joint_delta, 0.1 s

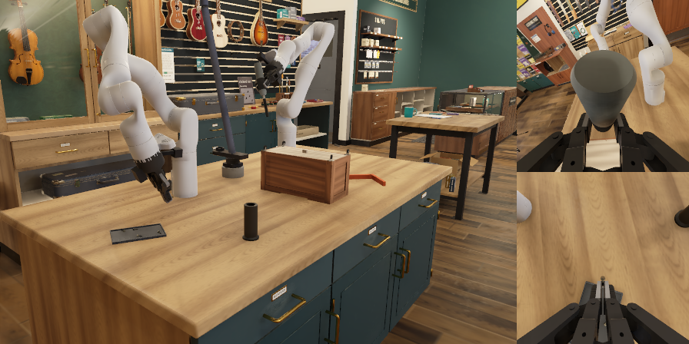R joints -83 45 -41 97 14 67 117, 302 -606 115, -3 42 -91, 98 -18 -12, 2. L joints 104 -30 23 139 -102 -15 -47, 198 -32 411, 26 -86 -43, -92 -8 -38, 30. Camera 1226 -1304 464, -62 75 -24, 77 64 1

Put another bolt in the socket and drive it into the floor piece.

R506514487492476530504499 L460500465521621507383470
